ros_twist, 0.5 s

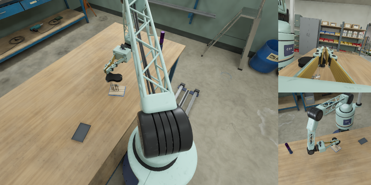R 539 -264 211, -12 99 5, 99 12 0, 6. Base. Camera 19 149 825, 31 -49 -81, -84 -54 0

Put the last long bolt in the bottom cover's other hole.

twist: {linear: {x: 0.000, y: 0.001, z: -0.014}, angular: {x: 0.00, y: 0.00, z: 0.00}}
gripper: {position: 0.005}
cmd_vel: {linear: {x: 0.000, y: 0.000}, angular: {z: 0.000}}
